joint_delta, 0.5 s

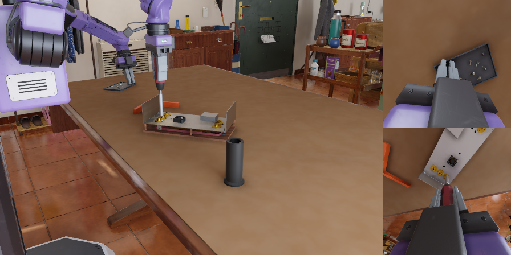R joints 168 -4 21 119 15 -56 39, 405 -113 939, -1 1 -100, -4 -100 -1, 28. L joints 110 56 25 52 0 -84 -90, 528 537 779, 5 -38 -93, -99 -12 0, 8. Torso joints 657. Base. Camera -7 -1072 1155, 45 82 -35, 88 -48 -2

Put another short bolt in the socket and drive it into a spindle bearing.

R501500500500501498501472 L500500500500500501500503 B500500500
